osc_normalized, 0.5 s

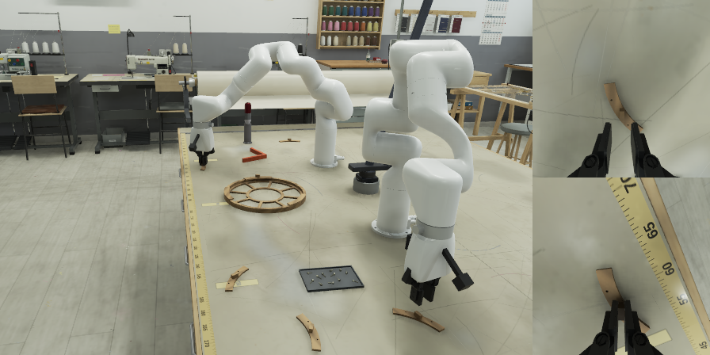R 611 -379 32, 0 0 -100, 86 -50 0, 7. L 208 748 75, 0 0 -100, 97 23 0, 25. Camera 728 1462 645, -20 -91 -35, -98 21 2

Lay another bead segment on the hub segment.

[-0.010, 0.019, 0.044, 0.000, 0.000, 0.000, 1.00, 0.000, 0.000, 0.000, 0.000, 0.000, 0.000, 0.45]
